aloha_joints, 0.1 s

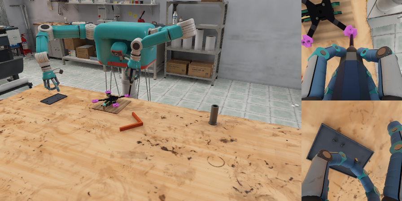R joints 77 67 -91 95 -79 56 -122, 486 -300 78, 4 22 -97, 94 -34 -3, 0, tips 0 -5 111, 76 0 122, 0 6 111, -75 0 122. L joints 94 75 -93 136 -84 60 -70, 325 204 176, 0 -21 -98, -84 -53 11, 27, tips 0 20 122, 21 0 122, 0 -20 122, -20 0 122. Torso joints 421. Base. Camera 1450 790 635, -83 -34 -44, -38 93 0
[1.639, 1.308, -1.631, 2.380, -1.468, 1.041, -1.220, 0.22, 0.000, 0.020, 0.122, 0.021, 0.000, 0.122, 0.000, -0.020, 0.122, -0.020, 0.000, 0.122, 1.340, 1.178, -1.592, 1.664, -1.377, 0.973, -2.121, 0.00, 0.000, -0.005, 0.111, 0.076, 0.000, 0.122, 0.000, 0.006, 0.111, -0.075, 0.000, 0.122, 0.421, 0.000, 0.000, 0.000]

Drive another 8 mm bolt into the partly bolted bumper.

[1.541, 1.411, -1.637, 2.374, -1.452, 0.921, -1.374, 0.10, 0.000, -0.005, 0.106, -0.015, 0.002, 0.095, -0.001, 0.016, 0.096, 0.015, 0.002, 0.097, 1.264, 1.194, -1.545, 1.793, -1.374, 0.821, -2.121, 0.00, 0.000, 0.004, 0.104, 0.075, 0.000, 0.122, 0.000, -0.008, 0.100, -0.076, 0.000, 0.122, 0.431, 0.000, 0.000, 0.000]
